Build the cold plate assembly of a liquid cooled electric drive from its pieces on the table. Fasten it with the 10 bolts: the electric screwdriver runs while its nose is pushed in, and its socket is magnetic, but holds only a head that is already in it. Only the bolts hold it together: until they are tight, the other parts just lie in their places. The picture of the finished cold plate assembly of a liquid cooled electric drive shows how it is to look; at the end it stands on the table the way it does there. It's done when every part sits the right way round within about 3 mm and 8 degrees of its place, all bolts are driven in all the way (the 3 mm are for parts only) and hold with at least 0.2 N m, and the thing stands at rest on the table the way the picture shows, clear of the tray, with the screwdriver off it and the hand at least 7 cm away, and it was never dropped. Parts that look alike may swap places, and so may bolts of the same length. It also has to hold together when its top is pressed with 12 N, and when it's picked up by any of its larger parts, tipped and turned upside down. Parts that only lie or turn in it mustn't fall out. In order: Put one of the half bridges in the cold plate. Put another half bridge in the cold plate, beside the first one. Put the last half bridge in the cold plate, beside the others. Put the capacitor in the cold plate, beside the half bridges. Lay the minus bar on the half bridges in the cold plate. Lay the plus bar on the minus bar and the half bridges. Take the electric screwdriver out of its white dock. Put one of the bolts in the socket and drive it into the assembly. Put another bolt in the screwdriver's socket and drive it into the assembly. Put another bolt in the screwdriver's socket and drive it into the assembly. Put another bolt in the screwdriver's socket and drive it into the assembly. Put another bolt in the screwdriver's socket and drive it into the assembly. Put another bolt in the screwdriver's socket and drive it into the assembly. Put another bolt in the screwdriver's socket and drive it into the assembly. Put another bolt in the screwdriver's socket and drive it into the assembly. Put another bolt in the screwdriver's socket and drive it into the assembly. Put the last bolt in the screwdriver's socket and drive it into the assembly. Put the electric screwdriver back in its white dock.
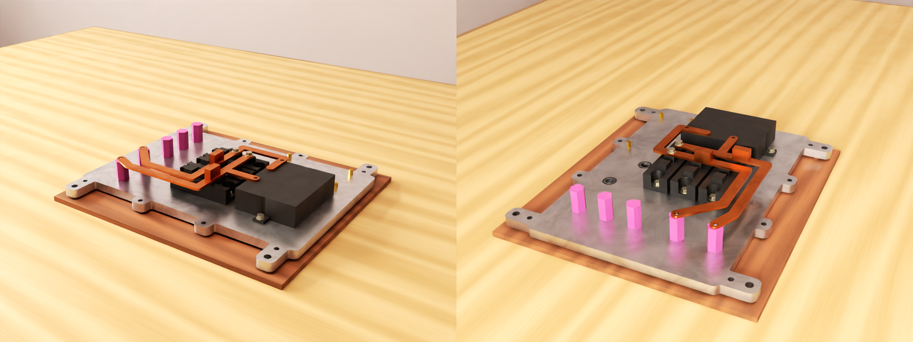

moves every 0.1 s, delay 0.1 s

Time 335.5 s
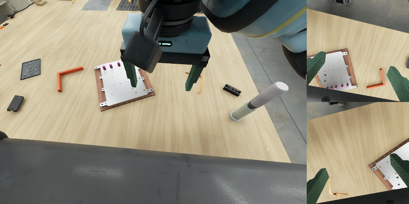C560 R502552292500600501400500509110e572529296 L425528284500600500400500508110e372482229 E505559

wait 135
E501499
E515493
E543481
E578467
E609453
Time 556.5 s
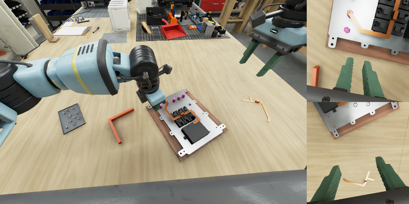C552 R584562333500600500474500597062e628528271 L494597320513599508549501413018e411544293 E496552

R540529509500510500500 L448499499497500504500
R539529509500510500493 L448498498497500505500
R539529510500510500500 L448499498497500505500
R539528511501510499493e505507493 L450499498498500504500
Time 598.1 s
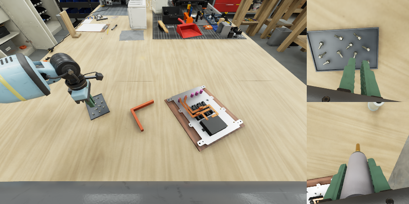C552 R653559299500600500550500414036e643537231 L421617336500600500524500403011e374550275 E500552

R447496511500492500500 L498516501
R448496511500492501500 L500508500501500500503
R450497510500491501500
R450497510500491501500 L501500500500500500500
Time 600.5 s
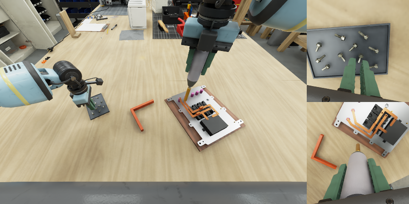C552 R525556325500600500596500470036e589520293 L421621336500600501524500403010e375551275 E500552

R450500509501492500500e454494512
R454501509500493500500
R462503508500495500500
R474505506
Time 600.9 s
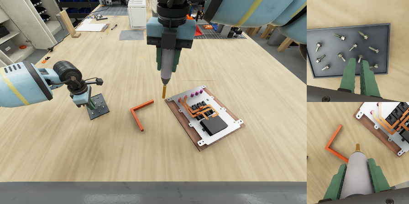C552 R504557329500600500598500482036e571519298 L421621336500600501524500403010e375551275 E500552

R484505503501499501500
R494504501
R499503500
hold
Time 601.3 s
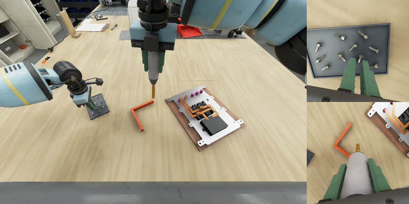C552 R498560330500600500599501483036e567520298 L421621336500600501524500403010e375551275 E500552

hold
hold
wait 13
L500502499500501500500
L500505498
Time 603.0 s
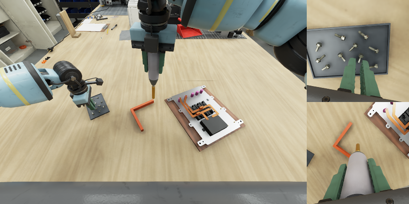C552 R498560330499600500599501483036e567520298 L421621336500600501524500403010e375551275 E500552

L500506498500501500500
L500505499500501500500
L500505500
L500505500499501500500
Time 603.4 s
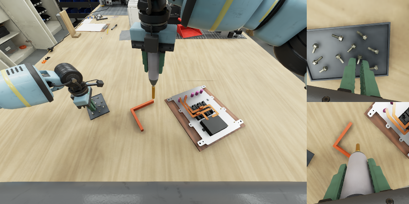C552 R498560330499600500599501483036e567520298 L421623335500600501523500403010e375552275 E500552

hold
L500501500
L500501500500500500490
hold
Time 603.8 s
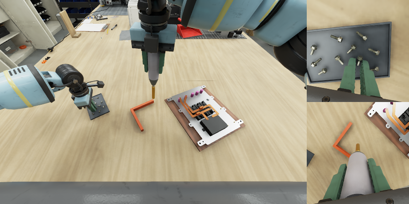C552 R498560330499600500599501483036e567520298 L421624335500600500522500402009e375552276 E500552

L500501499
hold
hold
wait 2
L500498499
